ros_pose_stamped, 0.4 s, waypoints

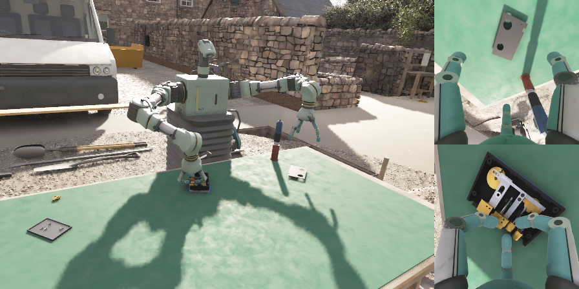R 483 -267 30, -29 22 -93, 87 -35 -36, 32, tips 0 -24 132, 20 13 132, -20 12 133. L 540 329 199, -1 0 -100, 0 -100 0, 142, tips 0 82 147, 71 -41 147, -71 -41 147. Base. Camera 1523 -788 650, -80 49 -35, 50 86 7
right_pose: {position: {x: 0.4826, y: -0.2675, z: 0.0295}, orientation: {x: -0.819, y: -0.542, z: 0.064, w: 0.175}}
right_gripper: {position: 0.0322}
right_thumb: {thumb_x: 0.0000, thumb_y: -0.0242, thumb_z: 0.1324}
right_index: {index_x: 0.0204, index_y: 0.0132, index_z: 0.1323}
right_middle: {middle_x: -0.0205, middle_y: 0.0120, middle_z: 0.1327}
left_pose: {position: {x: 0.5396, y: 0.3287, z: 0.1993}, orientation: {x: -1.000, y: -0.001, z: 0.003, w: 0.000}}
left_gripper: {position: 0.1421}
left_thumb: {thumb_x: 0.0000, thumb_y: 0.0820, thumb_z: 0.1466}
left_index: {index_x: 0.0711, index_y: -0.0410, index_z: 0.1465}
left_middle: {middle_x: -0.0711, middle_y: -0.0410, middle_z: 0.1465}
base: {forward: 0.0000, left: 0.0000, turn_left: 0.000}

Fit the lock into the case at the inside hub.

right_pose: {position: {x: 0.4827, y: -0.2668, z: 0.0587}, orientation: {x: -0.819, y: -0.542, z: 0.067, w: 0.175}}
right_gripper: {position: 0.0475}
right_thumb: {thumb_x: 0.0000, thumb_y: -0.0292, thumb_z: 0.1324}
right_index: {index_x: 0.0294, index_y: 0.0170, index_z: 0.1331}
right_middle: {middle_x: -0.0255, middle_y: 0.0150, middle_z: 0.1327}
left_pose: {position: {x: 0.5397, y: 0.3290, z: 0.1992}, orientation: {x: -1.000, y: -0.001, z: 0.003, w: 0.000}}
